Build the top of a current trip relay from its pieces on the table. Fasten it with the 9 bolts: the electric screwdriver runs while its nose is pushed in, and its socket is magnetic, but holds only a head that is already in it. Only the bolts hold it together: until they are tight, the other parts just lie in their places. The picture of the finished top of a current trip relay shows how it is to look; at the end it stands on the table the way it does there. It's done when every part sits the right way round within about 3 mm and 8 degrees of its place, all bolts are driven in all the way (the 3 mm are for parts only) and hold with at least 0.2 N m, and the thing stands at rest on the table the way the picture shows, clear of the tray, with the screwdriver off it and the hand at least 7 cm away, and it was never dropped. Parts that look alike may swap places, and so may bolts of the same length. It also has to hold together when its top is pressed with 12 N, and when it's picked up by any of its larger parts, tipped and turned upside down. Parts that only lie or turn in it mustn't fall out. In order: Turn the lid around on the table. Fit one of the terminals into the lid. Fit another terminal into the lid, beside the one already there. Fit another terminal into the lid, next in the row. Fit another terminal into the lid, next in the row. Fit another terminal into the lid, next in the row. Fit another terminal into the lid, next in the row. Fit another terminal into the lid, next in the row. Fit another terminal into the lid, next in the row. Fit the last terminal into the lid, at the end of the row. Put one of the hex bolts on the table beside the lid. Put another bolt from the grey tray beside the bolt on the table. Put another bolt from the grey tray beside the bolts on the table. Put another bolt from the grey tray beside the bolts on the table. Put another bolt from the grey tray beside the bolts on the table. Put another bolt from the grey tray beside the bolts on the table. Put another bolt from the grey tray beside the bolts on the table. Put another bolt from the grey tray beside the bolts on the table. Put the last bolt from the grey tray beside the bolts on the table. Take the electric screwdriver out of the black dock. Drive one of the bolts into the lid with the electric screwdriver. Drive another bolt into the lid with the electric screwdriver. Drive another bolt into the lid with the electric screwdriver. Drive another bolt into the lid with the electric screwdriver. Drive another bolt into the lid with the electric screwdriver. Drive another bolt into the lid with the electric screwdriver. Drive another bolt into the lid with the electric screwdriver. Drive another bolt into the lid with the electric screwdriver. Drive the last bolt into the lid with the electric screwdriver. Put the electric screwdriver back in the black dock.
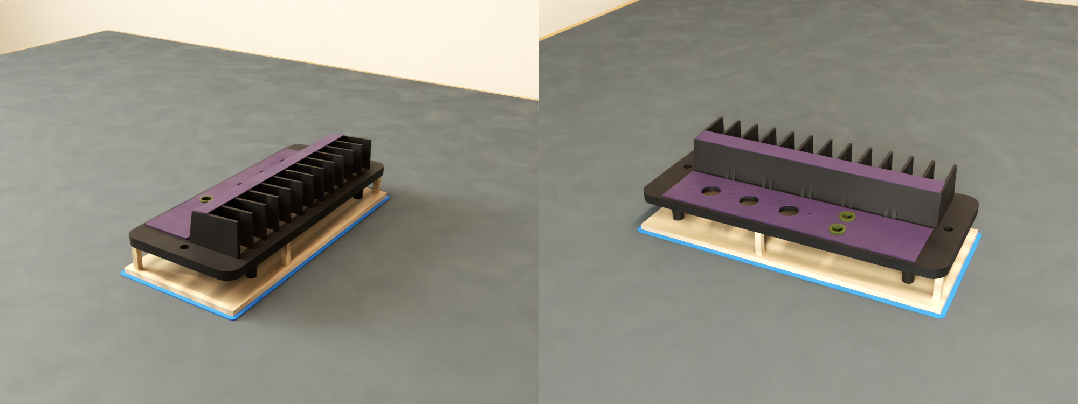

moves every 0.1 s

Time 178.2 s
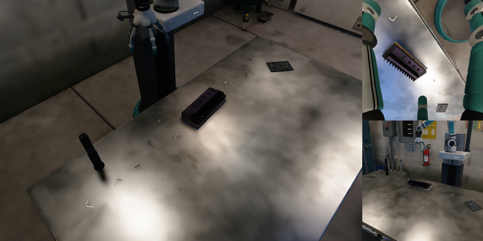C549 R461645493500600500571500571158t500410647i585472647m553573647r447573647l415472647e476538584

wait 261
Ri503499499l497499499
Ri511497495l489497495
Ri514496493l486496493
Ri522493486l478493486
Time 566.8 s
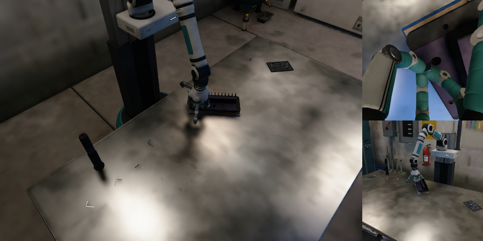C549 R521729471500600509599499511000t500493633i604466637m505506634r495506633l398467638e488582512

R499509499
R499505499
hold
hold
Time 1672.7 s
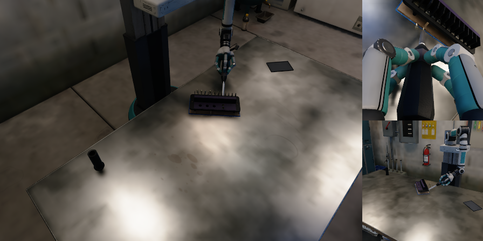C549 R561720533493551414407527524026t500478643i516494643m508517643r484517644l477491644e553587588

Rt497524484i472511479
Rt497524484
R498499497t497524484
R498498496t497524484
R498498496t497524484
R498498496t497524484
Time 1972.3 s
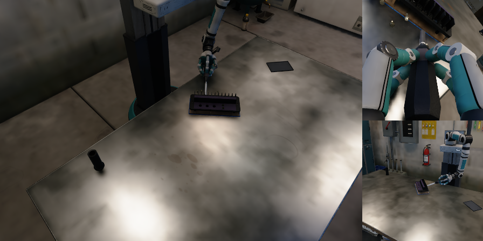C549 R536728539492531405406528518026t500480644i519494644m513518645r487517645l479494645e556608599

R499494504502500499500
R500487503508500499500
R500478501515500499500
R499474499517500498500
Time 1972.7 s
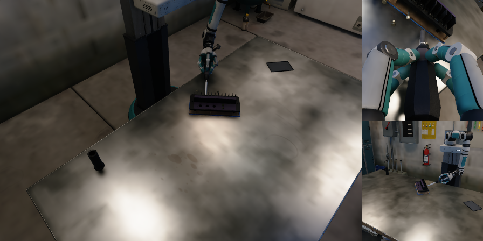C549 R537724541492538408406528520026t500480644i519494644m513518645r487517645l479494645e555596597

R498477499515500498500
R498485500510500499500m472469463
R499493500
Rr525468467
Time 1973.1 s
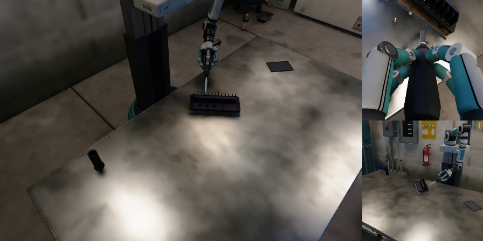C549 R536717541493555417406525525026t500480644i519494644m513518645r487517645l479494645e552581592

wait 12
Ri467505478
hold
Rm471469463r524468467
hold
hold
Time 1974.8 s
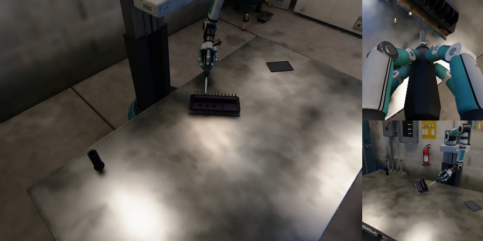C549 R537717540493555417406525525026t500480644i519494644m513518645r487518644l479494645e552582592

hold
hold
hold
hold
hold
hold
hold
hold
hold
Rl535519468
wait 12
Rt501525483i468505478
hold
hold
hold
hold
hold
hold
Rm470470463
hold
hold
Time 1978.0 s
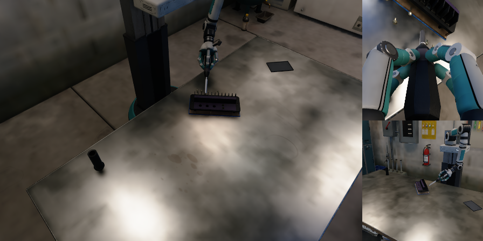C549 R537717540493555417406525525026t500480644i519494644m513518645r487517644l479493645e552582592

hold
hold
hold
hold
hold
hold
hold
hold
hold
hold
hold
Rl535520468
hold
hold
hold
hold
hold
hold
hold
hold
hold
hold
hold
Rm471469462
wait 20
Ri468504479
hold
hold
hold
Rt500525484
hold
hold
Rr525468467
hold
R499496500
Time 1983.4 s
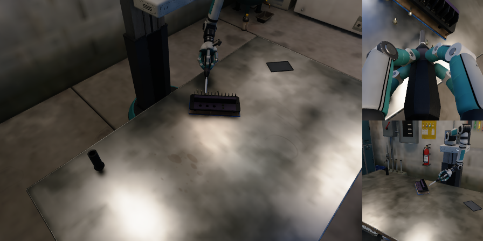C549 R537717540493555417406525525026t500480645i519494644m513518645r487517644l479494645e552582592

R499493501
R501488499
R505484497
R511477489505508493500m470470462
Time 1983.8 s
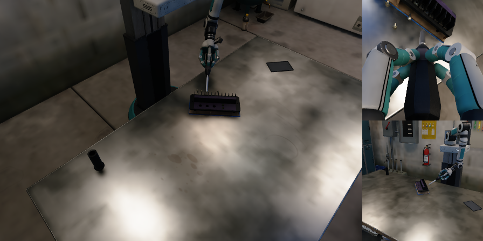C549 R538712540492556417407525526026t500480645i519494644m513518645r487517644l479494645e551577592

R518470481511519483500
R522466474515524478500i469505479
R520468472515524478500r524468468
R517470472514523479500
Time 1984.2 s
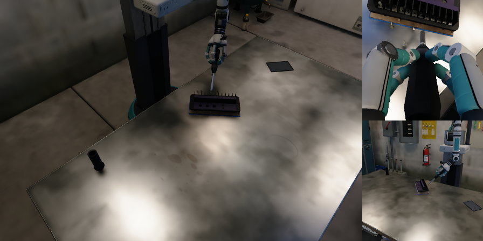C549 R546701531487573433428539557026t500480645i519494644m513518645r487517644l479494645e537555578

R516471473513522479500r524468467
R514472473512521480500
R508474472512520481500
R504479473511517484500
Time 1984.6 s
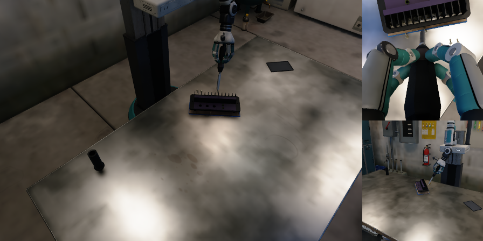C549 R552691520492588452462542583026t500480645i519494645m513518645r487517644l479494645e522542568

R502486477508513488500
R501492483505508492500
R499496489502504496500
R498498495
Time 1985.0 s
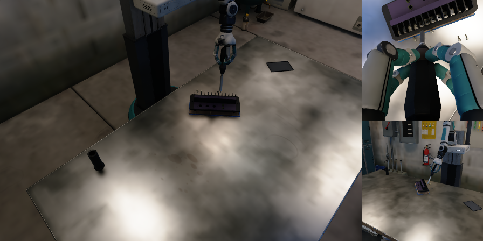C549 R554688512497592461480537590026t500480645i519494645m513518645r487517644l479494645e515540564

R498499499
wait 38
Rt500524484
hold
hold
hold
hold
hold
hold
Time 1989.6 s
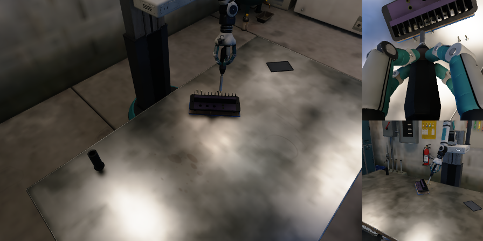C549 R554688512497592461479538590026t500480645i519494645m513518645r487517644l479494645e516540564

hold
hold
Ri469506479
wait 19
Rm470470461
hold
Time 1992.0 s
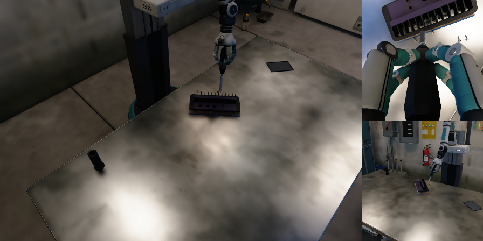C549 R554688512497592461479538590026t500480645i519494644m513518645r487517644l479493645e516540564

hold
Rl534520469
hold
hold
Rl535520468
Rm470470462
Rl535520469
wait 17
R498499500
R498501497
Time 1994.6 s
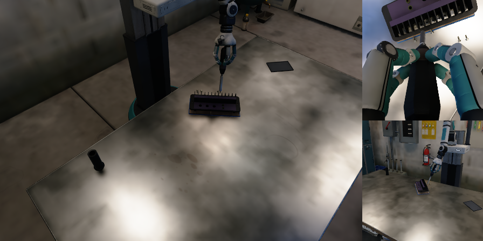C549 R553688512497592461479538590026t500480645i519494644m513518645r487517644l479493645e516540563

R497503494
R497504492499500500500
R497504491
R498503492r525468467
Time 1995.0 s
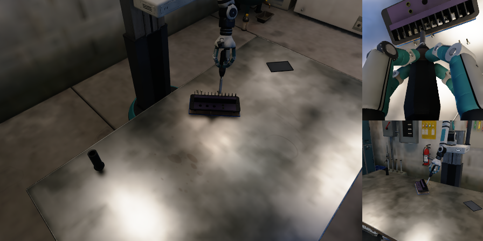C549 R553690509497592460479538590026t500480645i519494644m513518645r487517644l479493645e517542561

R498502493
R498502496l535521468
R498502498
R499501500
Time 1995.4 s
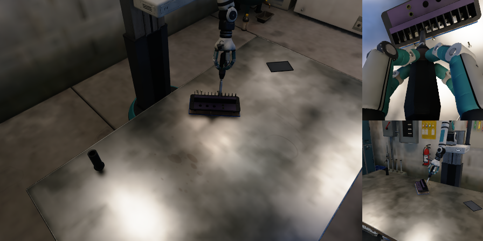C549 R553692507497592460479538590026t500480645i519494644m513518645r487517644l479494645e517544559

R499500501
R499501503r524468467
R499501504i470505480
R499499501502500500500
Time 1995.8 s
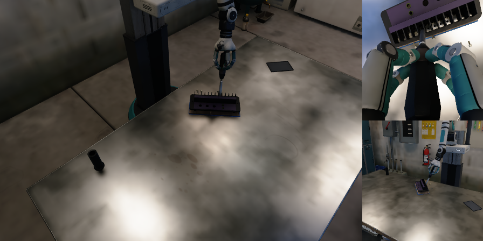C549 R553692507497592460479539590026t500480644i519494644m513518645r487518645l479494645e518544560

R498497497504500499500
R497495490507500499500
R497494486510500499500
R497494483512500499500
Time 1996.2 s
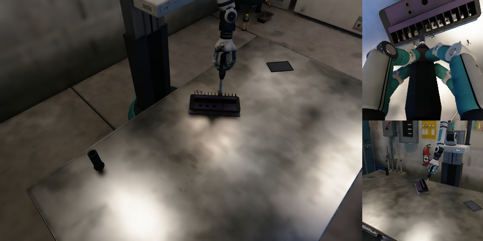C549 R553691505497594466479532592026t500480644i519494644m513518645r487518645l479494645e515543557

R497495480512500498500
R497495480513500498500
R497497482512500498500
R498497484510500499500t500524485
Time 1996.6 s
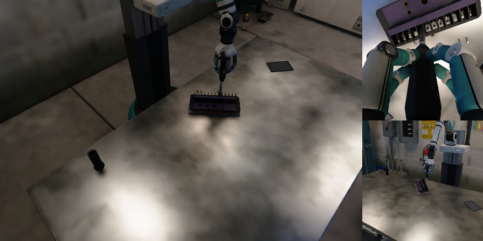C549 R552690496499599485481514597026t500480644i519494644m513518645r487517645l479494645e511546550

R497497485509500499500
R497497486509499498500
R497497487508499498500
R497498489506500499500
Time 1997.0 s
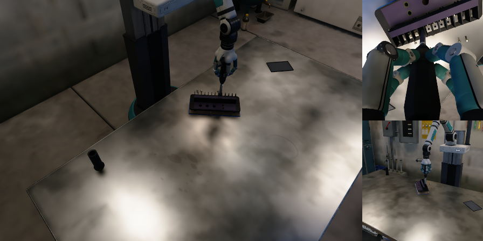C549 R552690491501600498480502598026t500480645i519494644m513518645r487517644l479494645e510549544

hold
R498499500
Rr525468466
R499498503
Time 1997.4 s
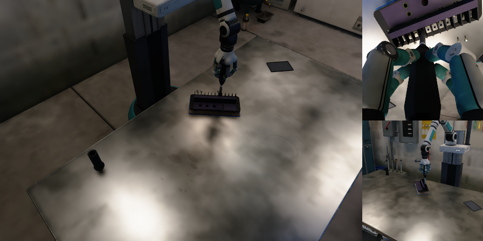C549 R551690489501600501480499598026t500480645i519494644m513518645r487517644l479494645e509551542

R499498502
Rm469470462
hold
Ri470506480r524468467
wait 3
R499499500
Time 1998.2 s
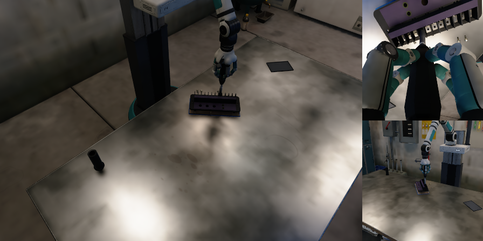C549 R551690490501600501480500598026t500480645i519494644m512518645r487517644l479494645e509550543

R499502500
R499504500
R499506501l534521469
R498506501
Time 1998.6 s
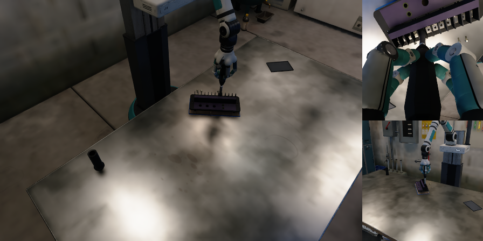C549 R551691490501600500480500598026t500480645i519494644m512518645r487517644l479494645e510551542

R498505501r524469468
R498505502
R498506502r524469469
R498506502501500501500
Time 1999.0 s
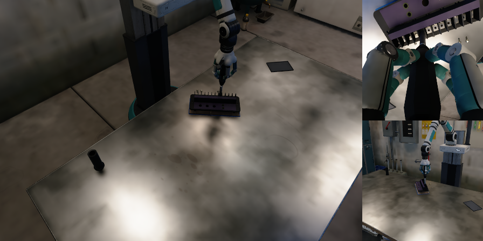C549 R551691489501600500480500598026t500480645i519494644m512518645r487517644l479494645e510551542

hold
hold
R497506503
hold
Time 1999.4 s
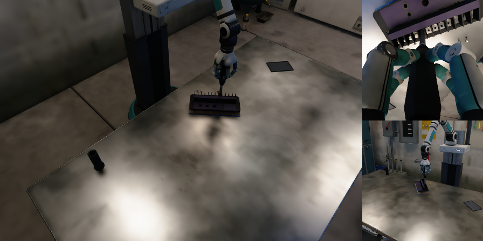C549 R551692489501600501480500598026t500480645i519494644m513518645r487517644l479494645e510552542

hold
hold
R498506502
hold
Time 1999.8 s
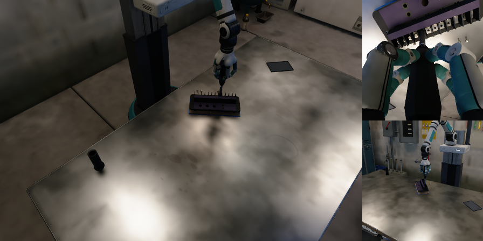C549 R551692489501600501480500598026t500480645i519494644m513518645r487517644l479494645e510552542

R497506502
hold
R497506503
Rl534520469
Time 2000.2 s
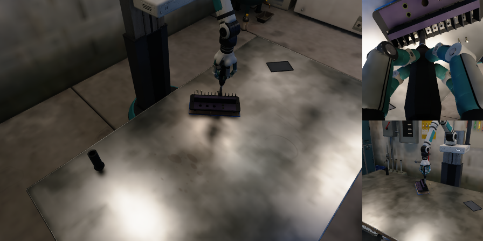C549 R551692489501600501480500598026t500480645i519494644m513518645r487517644l479494645e510552541

hold
R498506502
hold
Rl534520470
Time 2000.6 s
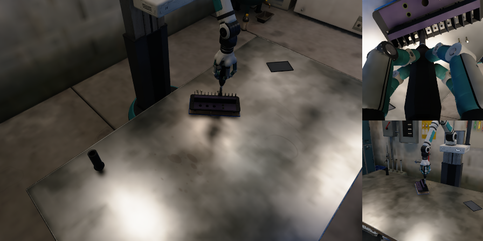C549 R551692489501600501480500598026t500480645i519494644m513518645r487517644l479494645e510552541

R497506502
hold
hold
R497506503
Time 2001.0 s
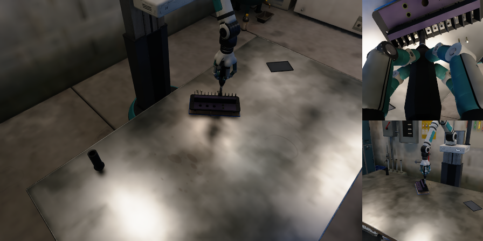C549 R551693489501600501480500598026t500480645i519494644m513518645r487517644l479494645e510552541

hold
R497506502
R498506502
hold
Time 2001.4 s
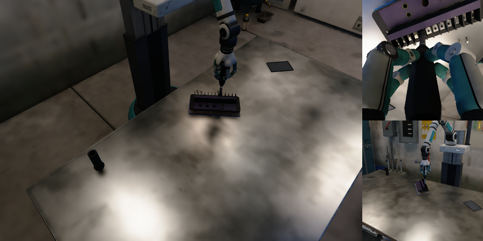C549 R551693489501600501480500598027t500479645i519492644m516516645r490519644l479497644e510552541

Rt500524484i471509480r521465466l536515468
R497505502t500525483i484521486m462479464r509458466l540493471
Rt500525482i480517481m465493476r493470485l540474477
R497502503t501527481i478519479m466497479r492473489l540470478
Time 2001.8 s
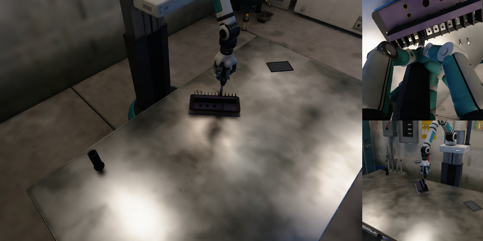C549 R551694489501600500480500598016t500480644i509485641m513497636r509511633l480517639e510553541

Rt501528481i477520477m466500481r490474490l540466477
Rt501528480i474520474m467501482l541462475
Rt501528480i478520478m468502483r489474489l543460473
Rt501522486i481513483m476497486r492480492l542468476
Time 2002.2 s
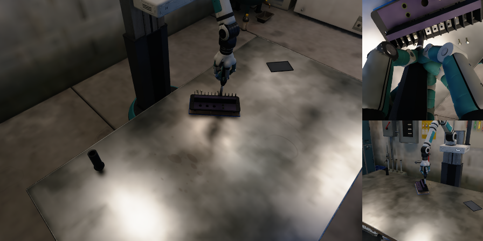C549 R551694490501600501480500598013t500481644i509486641m511498636r507510636l478516640e510553541

R499499502t500508496i494505496m493498496r499493498l523492491
R500494502t500499500i500499500m501500500r501500500l501500500
R501492502499500501500i501500500r500500499l499500500
R501491501t500502499i499501499r500499499l501500499
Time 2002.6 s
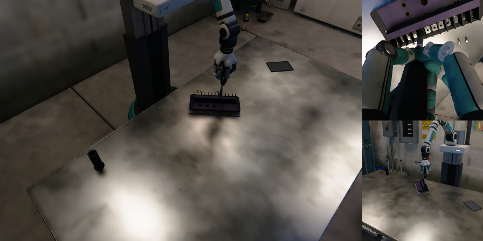C549 R551693490500600501480499598018t500477645i511484642m514497637r508512636l476516641e510552542

Rt500502499r499499499l502500499
Rt500501499i500501499m499502500r498499500l500500499
Rt500496499i505500500m502507502r493504502l496496500
Rt500490500i513499503m509517506r480512507l491485504
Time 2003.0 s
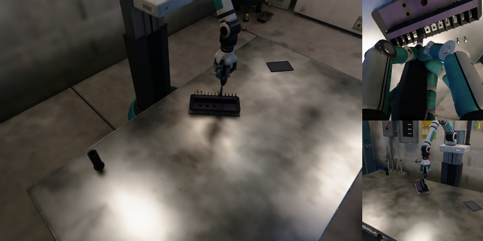C549 R551691490500600500480500598020t500476645i512484642m514499637r507514637l475515641e510551542

R500497500t500485500i518503504m508522508r474519509l488476505
Rt500488501i516504504m505522507r472521509l488476505
Rt500496501i511504502m501516504r481511505l494485503
R499499500t500502501i506502501m500510502r494501502l500494501
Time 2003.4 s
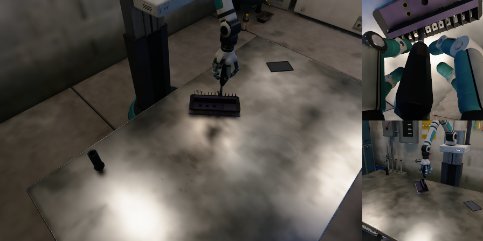C549 R552691490500600500480500598056t500462646i530488646m520523645r479533646l463490646e510551543

Rr501495500
Rm500503501l503500500
hold
Rr501499500
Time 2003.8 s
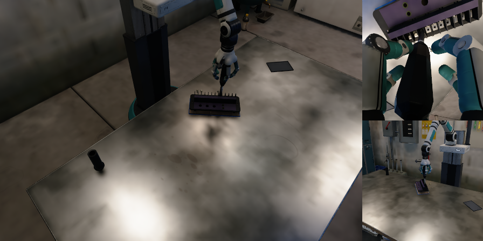C549 R551691490500600500480500598054t500465646i532489646m520528646r479529646l466489646e510551543

hold
R499500500t500504500i497502500m498497500r502497500l503501500
Rt500507500i494503500m496494500r504495500l506502500
R500500500t500510500i490504500m494492500r506492500l509503500
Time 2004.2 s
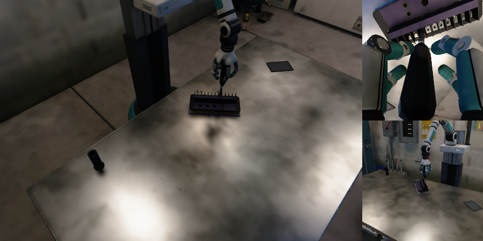C549 R551691490500600500480500598048t500468647i531490646m519526647r481526646l468490646e510551542

Rt500511500i489504500m493490500r507491500l511504500
R499498500t500511500i489503500m493491500r507490500l511504500
Rt500505498i493502497m495494497r504494497l507502497
R498496500t500514492i480507487m487483487r513483487l520506488
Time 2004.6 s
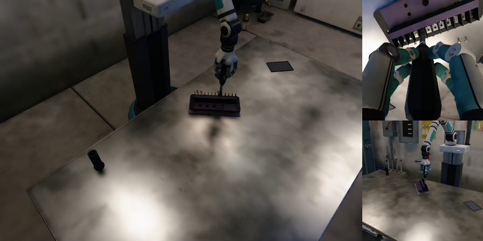C549 R552691490500600500480500598030t500478647i522493648m514519648r485520648l477493647e510551542

R499495501t500524483i467511473m479471473r522471473l532510475
R500492500t500527481i464512470m478469470r524470470l535511472
R500490501t500527480i464513469m477469469r524469469l536511471
R499492501m477469469r525469469l536510471
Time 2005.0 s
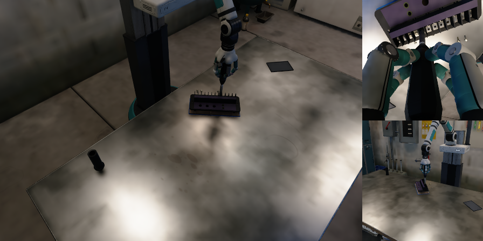C549 R552689490500600500480500598027t500480645i519493645m513517645r486518645l479494645e509550543

hold
R499498500m477468468
Rt500526482i465514470
hold
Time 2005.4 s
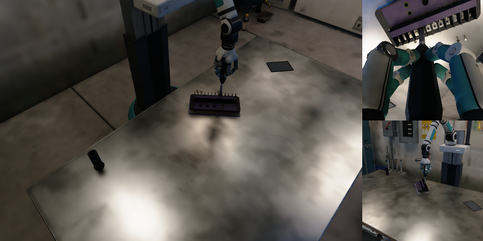C549 R552688490500600500480500598026t500480644i519493645m513517645r486518645l479494645e509549544

hold
hold
Rl536509471
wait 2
Rr525469468
Ri465515470
Rl536509472
hold
